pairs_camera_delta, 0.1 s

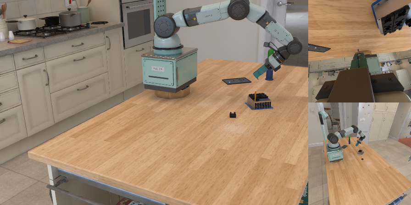R 524 -144 1857, -68 59 43, -28 34 -90, 6. Camera 642, -4 -94 -34

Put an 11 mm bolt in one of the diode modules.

position x=+1 y=+11 z=-23 rotation rx=+0.0 ry=-9.8 rz=+0.5 grip=-6
